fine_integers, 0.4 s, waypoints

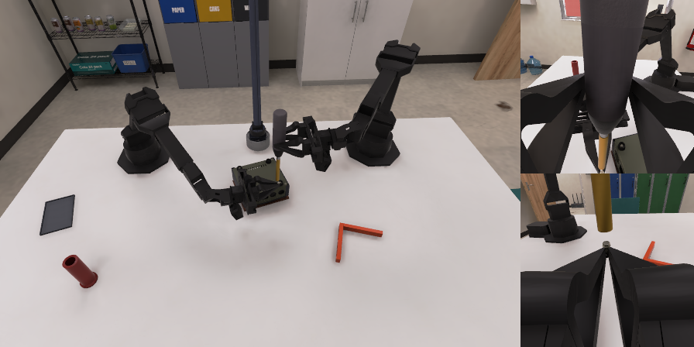R 385 50 153, -23 97 -9, 97 23 0, 2. L 381 54 320, 4 -100 -9, -100 -4 -2, 35. Camera 974 6 810, -70 0 -71, 2 100 -2
38455,5025,15286,-11020,-13814,-9966,215,38092,5356,32036,12956,-12718,12065,3454

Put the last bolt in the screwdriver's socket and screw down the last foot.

38456,5027,15303,-11023,-13813,-9963,0,38028,5815,31009,12984,-12685,12022,2453
